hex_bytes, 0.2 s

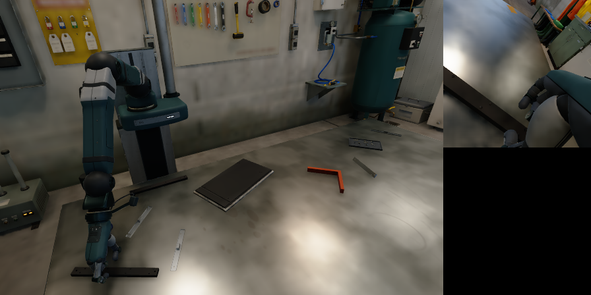R -331 582 421, 9 100 0, -6 0 -100, 23, tips 16 20 106, 16 74 108, 6 44 75. Base. Camera 600, -2 47 88, 100 5 0

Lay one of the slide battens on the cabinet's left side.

83481489E80080B7F3C2C800800800800800800800800800800800800
